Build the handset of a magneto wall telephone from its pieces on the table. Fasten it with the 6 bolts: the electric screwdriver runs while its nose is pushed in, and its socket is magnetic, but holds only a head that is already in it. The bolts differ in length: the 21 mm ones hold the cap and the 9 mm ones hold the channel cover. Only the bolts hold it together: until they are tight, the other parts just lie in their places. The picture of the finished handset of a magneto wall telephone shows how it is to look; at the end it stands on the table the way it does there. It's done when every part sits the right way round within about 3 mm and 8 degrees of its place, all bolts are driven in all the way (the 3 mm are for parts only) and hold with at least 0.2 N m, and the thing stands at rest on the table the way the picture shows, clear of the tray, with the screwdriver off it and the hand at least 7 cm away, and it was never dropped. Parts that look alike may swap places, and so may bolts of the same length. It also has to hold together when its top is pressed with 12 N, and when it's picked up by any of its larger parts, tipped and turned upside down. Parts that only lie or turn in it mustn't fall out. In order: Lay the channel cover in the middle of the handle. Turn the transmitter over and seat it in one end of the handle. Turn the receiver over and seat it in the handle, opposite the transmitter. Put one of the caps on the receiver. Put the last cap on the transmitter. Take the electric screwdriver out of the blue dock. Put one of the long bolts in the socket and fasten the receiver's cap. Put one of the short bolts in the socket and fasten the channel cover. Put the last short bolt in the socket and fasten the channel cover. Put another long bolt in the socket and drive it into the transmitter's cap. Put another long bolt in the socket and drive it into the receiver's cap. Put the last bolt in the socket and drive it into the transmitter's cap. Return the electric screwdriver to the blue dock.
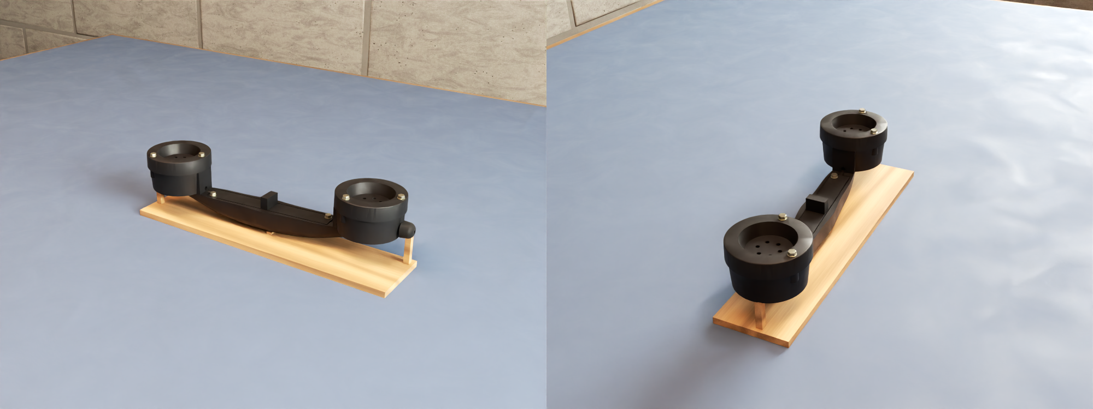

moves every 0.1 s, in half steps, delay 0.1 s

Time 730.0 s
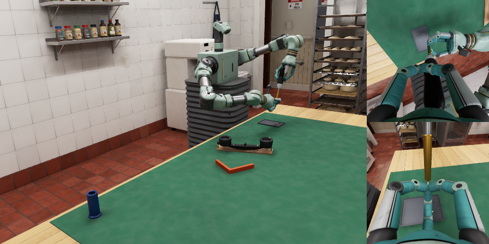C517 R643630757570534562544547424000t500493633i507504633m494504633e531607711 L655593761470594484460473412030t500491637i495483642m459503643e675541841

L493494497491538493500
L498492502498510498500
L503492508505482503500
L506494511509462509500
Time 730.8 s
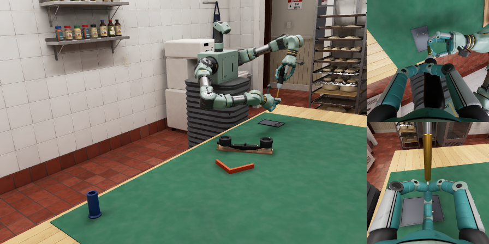C517 R643630757570534562544547424000t500493633i507504633m494504632e531607711 L656593762470594484469474409029t500491637i495483642m459503643e675541842

L502500512509454509500
L500498512510454511500
L500498514509454509500
L500498512512456510500
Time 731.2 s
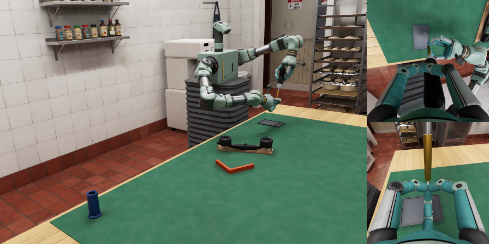C517 R643630757570534562544547424000t500493633i507504633m494504632e531607711 L656593763470593481495479402029t500491637i495483642m459503643e677542844

L500498512511456508500
L500498512512454510500
L498498512509454509500
L498496512509454509500
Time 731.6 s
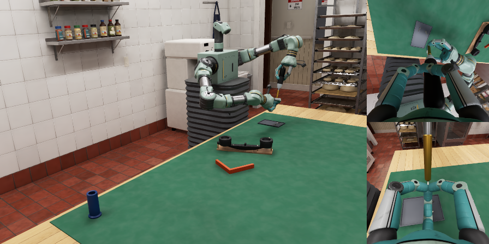C517 R643630757570534562544547424000t500493633i507504633m494504632e531607711 L656593764470593480522486403029t500491637i495483642m459503643e678542846

L496496513509454509500
L496496513512454510500
L496496513512454510500
L496496513512456510500
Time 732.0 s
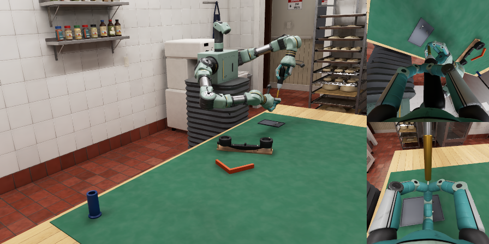C517 R643630757570534562544547424000t500493633i507504633m494504632e531607711 L655594766471593478548494412029t500491637i495483642m459503643e679542849

L494496513509456509500e499494510
L494496513509456509500
L492498513509454509500
L494496511510454511500
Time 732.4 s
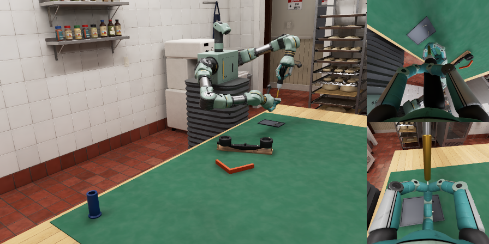C517 R643630757570534562544547424000t500493633i507504633m494504632e531607711 L655594767472593476569502427029t500491637i495483642m459503643e679541851

L494498511512454510500
L493496509512454510500
L493496507509460509500
L495492507505472505500
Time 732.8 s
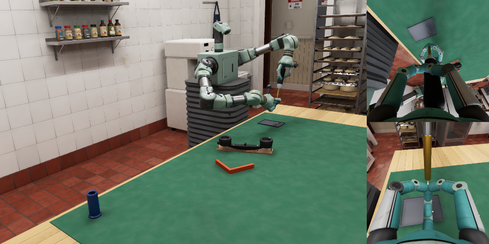C517 R643630757570534562544547424000t500493633i507504633m494504632e531607711 L654594768473593475585511449029t500491637i495483643m459503643e679540853

L499488506
L501484506
Rm504497497 L503480508500500500500
L503478508
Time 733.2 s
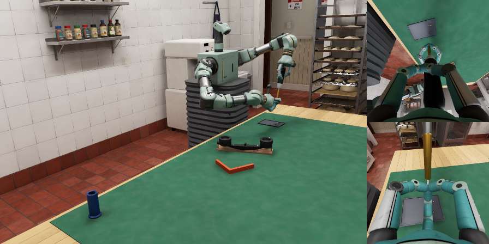C517 R643630757570534562544547424000t500493633i507504633m494504632e531607711 L654593769474593474589513457029t500491637i495483643m459503643e679539854

L503478510
Ri494497496m505497496 L503484508
Rt500505497i493496495m506496496
L498496502
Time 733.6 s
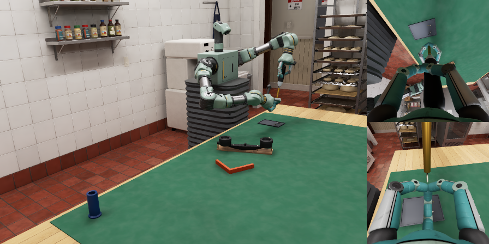C517 R643630757570534562544547424000t500493633i507504633m494504632e531607711 L654590770474593474589513457029t500491637i495483643m459503643e679538855

Rt500506496i492496494m507496495
hold
hold
Ri492495494 L499496504
hold
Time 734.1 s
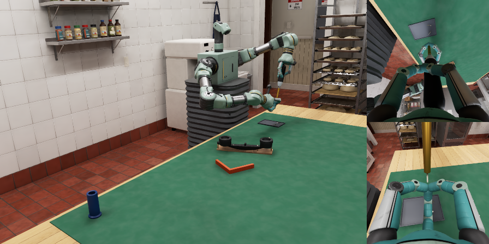C517 R643630757570534562544547424000t500493633i507504633m495504632e531607711 L654591770474593474589513457029t500491637i495483643m459503643e679538855

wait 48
Rt500505496m506496495
R491496491504506516500i493496495 L501484506504496497500
R478496475511514535500 L505470507509492493500
R464492459518524556500t500505497 L499472518516484486500
R452492450522530566500t500505496i492496494 L484490533523478480500
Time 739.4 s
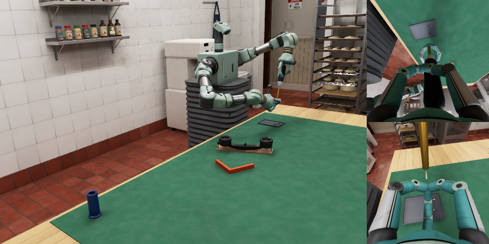C517 R642630755570538561538552424000t500493633i507504633m495504632e530605710 L655589770476594476590513459029t500491637i495483643m459503643e678536854

R448490449522536572500t500504497i493496495m505496496 L472516542527474478500
R448492447522540572500t500502498i496498497m502498498 L468530545523476478500
R448492447520546572500t500498499i501501499m497501500 L471534540518480481500
R444492449518548570500t500498500i501501500 L479528533512486486500
